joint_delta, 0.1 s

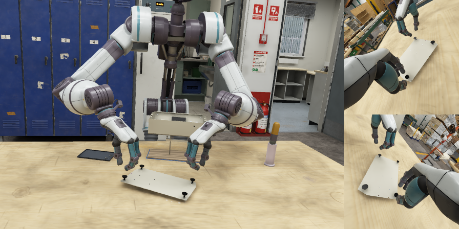R joints 41 43 -26 99 60 -66 -18, 695 -273 91, -1 0 -100, 74 67 0, 29, tips 22 35 152, 33 84 154, 9 84 154. L joints 50 21 -37 96 47 -73 -17, 699 0 86, -1 0 -100, -55 83 1, 23, tips 22 -36 151, 33 -79 153, 8 -79 153. Torso joints 517. Base. Camera 1734 -310 532, -95 18 -24, 17 98 6

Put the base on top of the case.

R499500500501500500500507t500495501i500503500m500503501 L505483490476500517481503t499506502i501493502m501493502 B500500500
